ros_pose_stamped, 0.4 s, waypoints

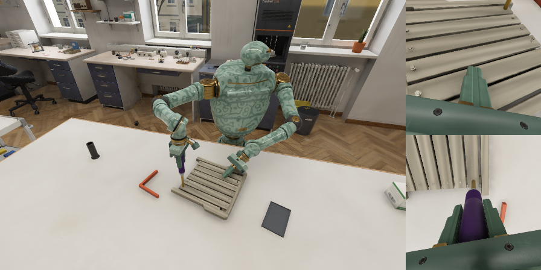R 508 -465 196, 1 0 -100, 85 -52 1, 30. L 497 -238 42, 26 -79 -56, -95 -32 0, 0. Base. Camera 1166 -516 823, -79 18 -58, 22 97 0
right_pose: {position: {x: 0.5080, y: -0.4646, z: 0.1960}, orientation: {x: 0.872, y: 0.490, z: 0.006, w: 0.001}}
right_gripper: {position: 0.0301}
left_pose: {position: {x: 0.4965, y: -0.2381, z: 0.0420}, orientation: {x: 0.715, y: -0.516, z: 0.383, w: 0.275}}
left_gripper: {position: 0.0000}
base: {forward: 0.0000, left: 0.0000, turn_left: 0.000}

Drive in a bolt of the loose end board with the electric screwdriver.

right_pose: {position: {x: 0.5082, y: -0.4651, z: 0.1894}, orientation: {x: 0.872, y: 0.490, z: 0.003, w: -0.004}}
right_gripper: {position: 0.0201}
left_pose: {position: {x: 0.4970, y: -0.2382, z: 0.0357}, orientation: {x: 0.719, y: -0.517, z: 0.378, w: 0.271}}
left_gripper: {position: 0.0001}
